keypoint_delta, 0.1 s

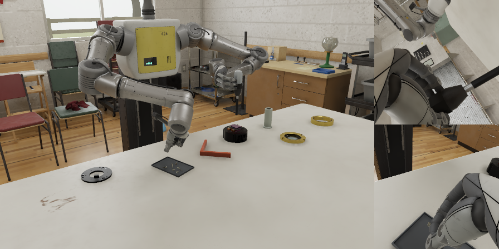R -83 508 1094, -40 90 16, 37 0 93, 0, tips 19 45 122, 20 56 123, 7 48 68, -11 47 60. L 206 295 1276, 70 12 -70, 71 -1 71, 27, tips 15 -28 134, 25 -70 135, 7 -71 135, -11 -71 131. Base. Camera 583, -1 35 94, 100 2 0

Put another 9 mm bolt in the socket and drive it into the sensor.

R501496487502498517507497514t501508497i501494497m500500500r500499500 L483503486494504497517500516t495469489i498517494m500507498r500504499 B500500500
